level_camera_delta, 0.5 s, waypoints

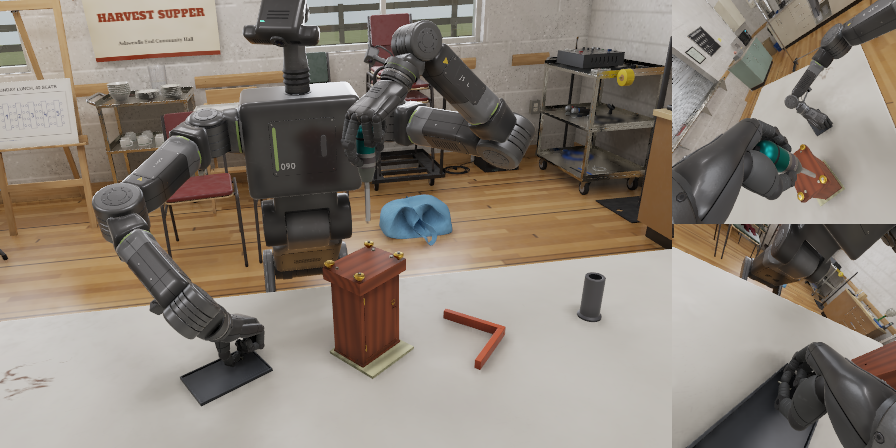R -224 656 856, 3 100 5, 45 -6 89, 0, tips 18 40 105, 20 53 107, 7 44 69, -10 40 62, -21 39 56. L 41 276 940, -4 100 -3, 79 5 61, 26, tips 15 -27 124, 24 -68 125, 6 -70 125, -10 -43 56, -21 -42 51. Base. Camera 654, -2 40 92, 100 5 0

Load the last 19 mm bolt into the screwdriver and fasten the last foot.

R500502500t501502499i500498499m500500498r500500499l500500499 L500499500500500500485t503473490i497512497m500515495r500500500l500500500 B500500500
